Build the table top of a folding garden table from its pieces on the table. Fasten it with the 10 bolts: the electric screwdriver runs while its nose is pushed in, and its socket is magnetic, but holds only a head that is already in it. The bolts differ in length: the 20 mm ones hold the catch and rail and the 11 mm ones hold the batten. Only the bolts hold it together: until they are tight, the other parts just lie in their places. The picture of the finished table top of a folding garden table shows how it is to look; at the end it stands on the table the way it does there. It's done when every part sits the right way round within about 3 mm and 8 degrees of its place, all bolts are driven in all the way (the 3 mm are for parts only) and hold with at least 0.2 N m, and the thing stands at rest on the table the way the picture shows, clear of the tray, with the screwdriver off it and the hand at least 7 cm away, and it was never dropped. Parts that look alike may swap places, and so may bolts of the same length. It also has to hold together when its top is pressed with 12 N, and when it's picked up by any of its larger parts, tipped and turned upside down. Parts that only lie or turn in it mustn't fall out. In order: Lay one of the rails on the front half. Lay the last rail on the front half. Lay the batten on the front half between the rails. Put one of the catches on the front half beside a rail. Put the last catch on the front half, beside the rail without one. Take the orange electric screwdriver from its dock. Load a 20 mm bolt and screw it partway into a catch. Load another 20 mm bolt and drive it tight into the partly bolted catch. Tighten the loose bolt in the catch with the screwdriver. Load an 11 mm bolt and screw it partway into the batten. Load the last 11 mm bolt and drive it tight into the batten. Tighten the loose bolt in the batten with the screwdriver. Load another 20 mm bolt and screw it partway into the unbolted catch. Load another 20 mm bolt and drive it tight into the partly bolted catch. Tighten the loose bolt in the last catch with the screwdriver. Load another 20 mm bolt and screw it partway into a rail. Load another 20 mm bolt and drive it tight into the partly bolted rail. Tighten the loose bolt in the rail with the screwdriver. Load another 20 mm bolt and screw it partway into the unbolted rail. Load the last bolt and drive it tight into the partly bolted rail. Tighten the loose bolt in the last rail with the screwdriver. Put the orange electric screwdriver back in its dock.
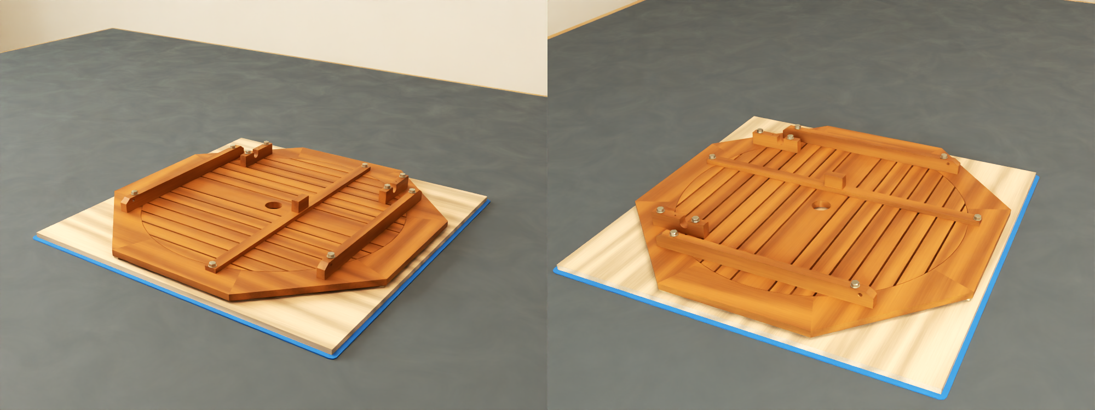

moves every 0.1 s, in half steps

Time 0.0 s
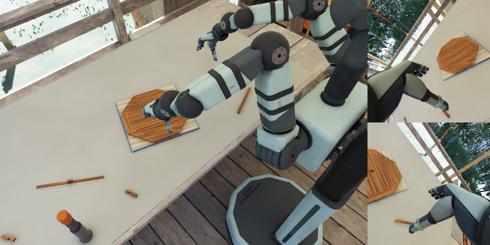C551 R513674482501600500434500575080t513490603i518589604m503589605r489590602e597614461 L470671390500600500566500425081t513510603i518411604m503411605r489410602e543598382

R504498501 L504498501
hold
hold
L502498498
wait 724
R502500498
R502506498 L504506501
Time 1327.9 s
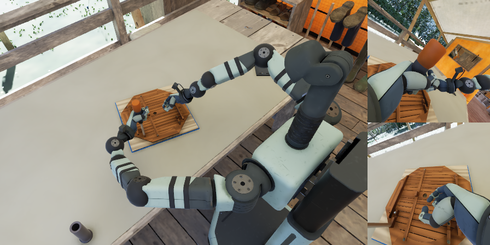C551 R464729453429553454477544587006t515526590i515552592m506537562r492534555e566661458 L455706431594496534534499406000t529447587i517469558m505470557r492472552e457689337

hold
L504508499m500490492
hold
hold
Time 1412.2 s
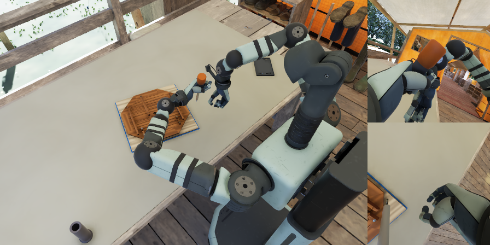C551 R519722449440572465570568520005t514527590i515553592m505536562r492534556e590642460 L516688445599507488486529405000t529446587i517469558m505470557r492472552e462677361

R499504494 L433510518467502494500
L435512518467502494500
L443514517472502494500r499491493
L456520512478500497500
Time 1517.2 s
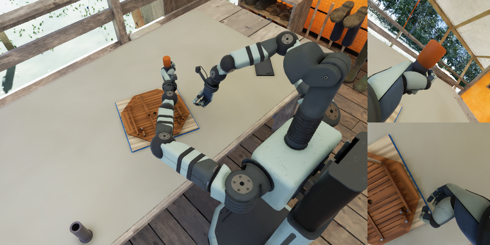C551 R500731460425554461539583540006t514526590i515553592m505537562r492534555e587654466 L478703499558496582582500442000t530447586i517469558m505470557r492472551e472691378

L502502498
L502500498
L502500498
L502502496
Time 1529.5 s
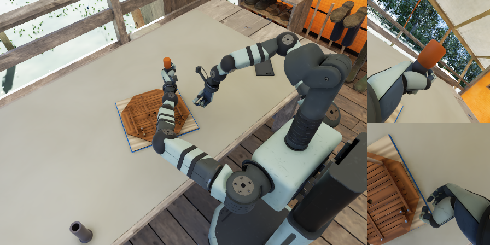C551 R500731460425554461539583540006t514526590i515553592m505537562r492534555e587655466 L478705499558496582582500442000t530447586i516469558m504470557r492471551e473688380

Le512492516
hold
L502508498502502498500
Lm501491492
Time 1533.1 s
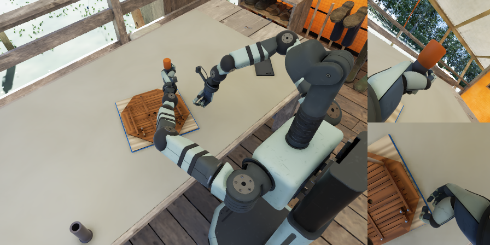C551 R500731460425554461539583540006t514526590i515553592m505537562r492534555e587654466 L478706500558495581582500442000t530447586i517469558m505470557r492472551e474686382

hold
Li502493489m499491491
hold
hold
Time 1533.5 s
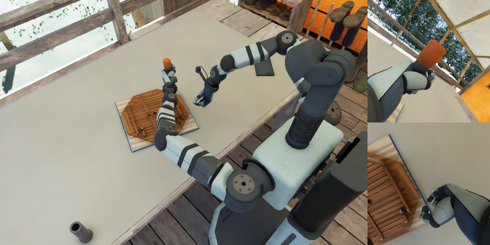C551 R500731460425554461539583540006t514526590i515553592m505537562r492534555e587654466 L478706500558495581582500442000t530447586i517469558m505470557r492472551e474686382

L504510499i501493489
hold
hold
L502510498
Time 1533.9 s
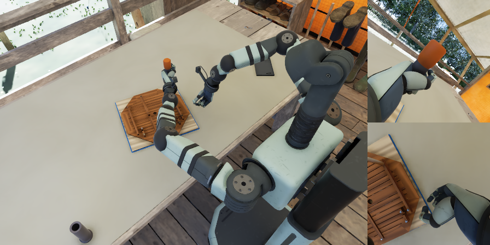C551 R500731460425554461539583540006t514526590i515553592m505537562r492534555e587654466 L478706500558495582582500442000t530447586i517469558m504470557r492472551e474686382

hold
Lm500491491
hold
hold
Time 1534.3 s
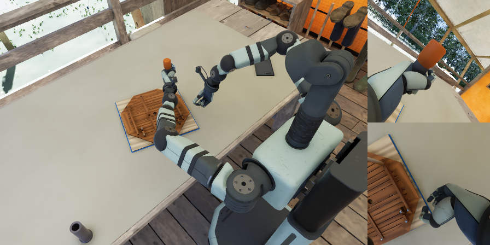C551 R500731460425554461539583540006t514526590i515553592m505537562r492534555e587654466 L478706500558495581582500442000t530447586i517469558m504470557r492472551e474686382

hold
L502512498i500493489
hold
L502510498
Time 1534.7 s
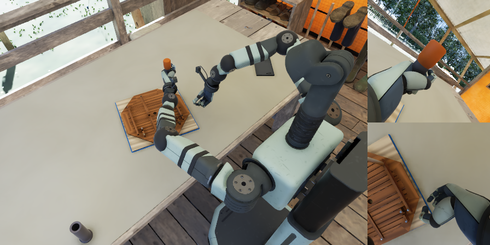C551 R500731460425554461539583540006t514526590i515553592m505537562r492534555e587654466 L478706499558495581582500442000t530447586i517469558m504470557r492472551e474686382

Lm501491491
hold
hold
hold
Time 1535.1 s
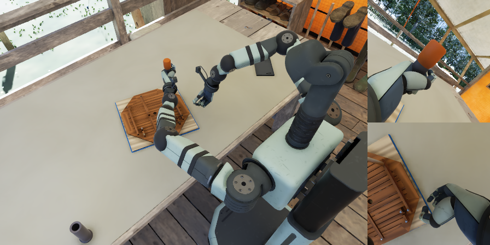C551 R500731460425554461539583540006t514526590i515553592m505537562r492534555e587654466 L478706500558495581582500442000t530447586i516469558m505470557r492472551e474686382

hold
hold
Lm500491491
hold
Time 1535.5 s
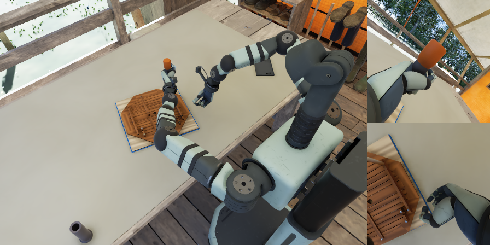C551 R500731460425554461539583540006t514526590i515553592m505537562r492534555e587654466 L478706499558495581582500442000t530447586i516469558m505470557r492472551e474686382

hold
L502512498i501493489m499491491
Le525476527
Re498502500
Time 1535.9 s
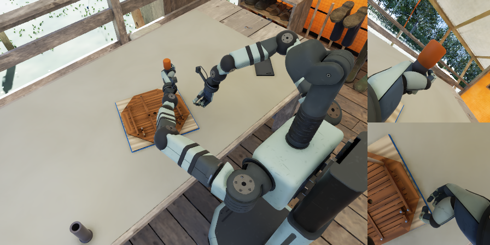C551 R500730460425554461539583540006t514526590i515553592m505537562r492534555e587653467 L478706499558495582582500442000t530447586i517469558m504470557r492472551e476683384

hold
hold
Lr500490494
hold
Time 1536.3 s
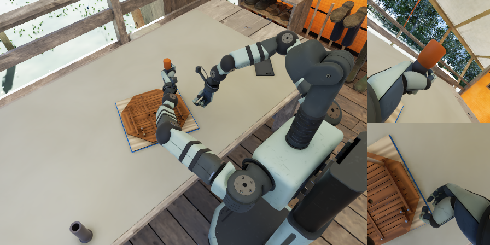C551 R500730460425554461539583540006t514526590i515553592m505537562r492534555e587654466 L478706499558495581581500442000t530447586i517469558m504470557r492472551e477682384

hold
hold
hold
hold
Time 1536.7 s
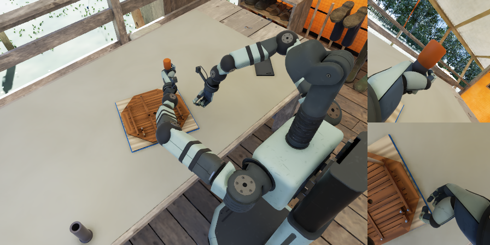C551 R500731460425554461539583540006t514526590i515553592m505537562r492534555e587654467 L478706499558495581581500442000t530447586i517469558m504470557r493472551e477682384

Li501492490
Lm501491490
L502510498500500498500
L502504498r499491494
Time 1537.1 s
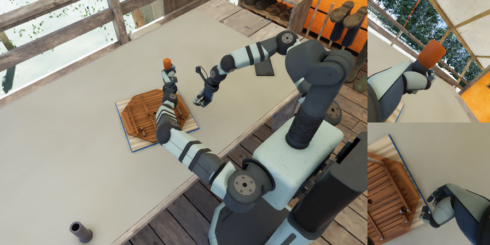C551 R500731460425554461539583540006t514526590i515553592m505537562r492534555e587654467 L478706500558496581582500442000t530447586i517469558m505470557r493471551e477682384

L500498498500500500500
L500490498m500491491
L503482492500502498500
L509468479
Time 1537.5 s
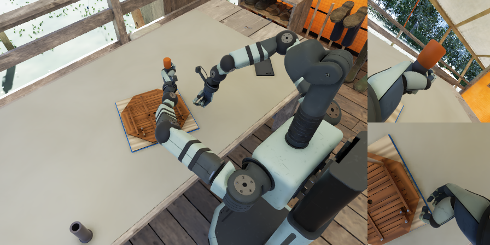C551 R500731460425554461539583540006t514526590i515553592m505537562r492534555e587654466 L478705499558497581581499442000t530447586i517469558m505470557r492471552e476680383

L518456458502506500500r499491494
L529466431500508502500
L533480418500510502500e474456452
L535486416500512500500m499491491
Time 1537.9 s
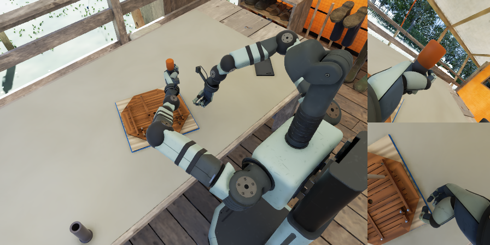C551 R500731460425554461539583540006t514526590i515553592m505537562r492534555e587654466 L484698487562496578578500438000t530447586i517469558m505470557r492471552e471669374

L535488418500512500500
L537486416500512502500
L537488418500512502500m500491491
L532494427500512500500
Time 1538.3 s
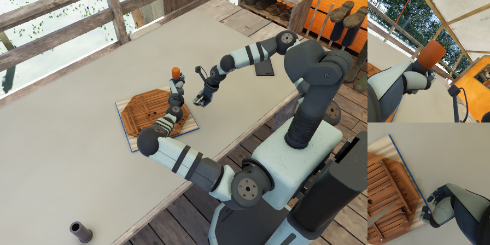C551 R500731460425554461539583540006t514526590i515553592m505537562r492534555e587654466 L491696469568496573573500432000t530447586i517469558m504470557r492471552e466663362

L523506445500510500500r499491493
L516522470
L510530487500504502500
L507526495
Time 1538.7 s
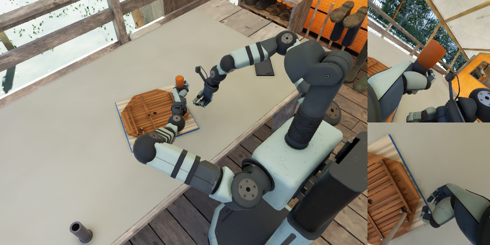C551 R500731460425554461539583540006t514526590i515553592m505537562r492534555e587654466 L495700461571496570570499429000t530447586i517469558m504470557r492472551e464665359

L502516498m501491491
L502508498
hold
hold
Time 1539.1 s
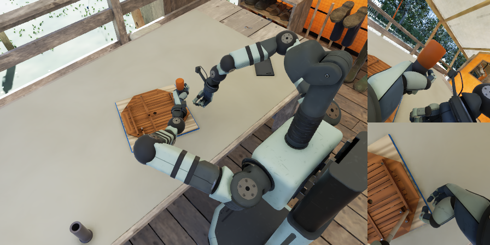C551 R500731460425554461539583540006t514526590i515553592m505537562r492534555e587654466 L495703461571496570570500429000t530447586i517469558m505470557r492472551e464667360

Li502493489
hold
hold
Lm500491491
Lr500490494
hold
Li501492490
hold
hold
hold
hold
hold
Li500492489
Lm499491491
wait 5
Li501492490m501491491r499491493
hold
hold
hold
Li502492490
hold
hold
